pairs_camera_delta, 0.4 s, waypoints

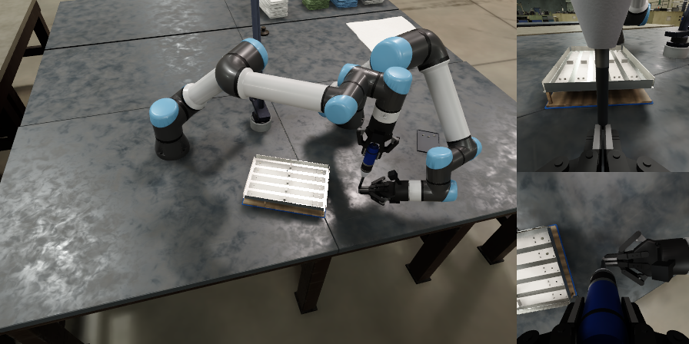R 380 -69 1154, -1 67 74, 92 30 -26, 38. L 402 69 1297, -92 1 39, 26 -71 65, 2. Camera 1076, 0 -67 -74

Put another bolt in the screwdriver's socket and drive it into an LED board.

R: position x=+0 y=-1 z=-1 rotation rx=+0.0 ry=+0.0 rz=+0.0 grip=-37 | L: position x=+0 y=+0 z=+0 rotation rx=+0.0 ry=-0.1 rz=+0.1 grip=+14
